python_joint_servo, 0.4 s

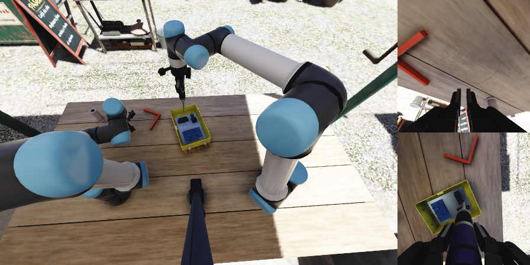R joints 35 18 77 95 90 -46, 490 50 291, 0 1 -100, 99 -15 0, 44. L joints -11 -12 150 164 100 -156, 436 394 113, 38 24 -89, -59 80 -4, 10. Camera -94 -4 847, 50 -3 -87, -6 -100 0
right.servo_j([0.616, 0.315, 1.347, 1.663, 1.567, -0.805])
right.gripper.move(0.044)
left.servo_j([-0.184, -0.201, 2.625, 2.867, 1.738, -2.719])
left.gripper.move(0.010)

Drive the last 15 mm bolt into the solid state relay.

right.servo_j([0.555, 0.233, 1.539, 1.769, 1.573, -0.866])
right.gripper.move(0.035)
left.servo_j([-0.570, -0.282, 2.523, 2.373, 1.584, -2.635])
